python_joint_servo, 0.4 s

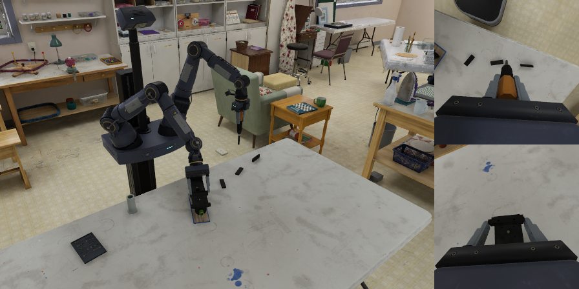R joints -43 68 -27 82 -61 31 -72, 635 -30 145, 63 -28 -73, -43 -90 -3, 73. L joints -16 13 -43 96 -10 65 -7, 402 401 302, -1 0 -100, -25 97 0, 28. Torso joints 548. Base. Camera 1646 -680 1081, -70 52 -50, 59 81 1
right.servo_j([-0.749, 1.182, -0.476, 1.426, -1.071, 0.533, -1.262])
right.gripper.move(0.073)
left.servo_j([-0.282, 0.232, -0.744, 1.678, -0.179, 1.143, -0.118])
left.gripper.move(0.028)
torso.move(0.548)
base.move(0.000, 0.000, 0.000)

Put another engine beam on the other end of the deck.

right.servo_j([-0.764, 1.271, -0.513, 1.406, -1.106, 0.509, -1.189])
right.gripper.move(0.060)
left.servo_j([-0.284, 0.231, -0.744, 1.677, -0.180, 1.146, -0.118])
left.gripper.move(0.000)
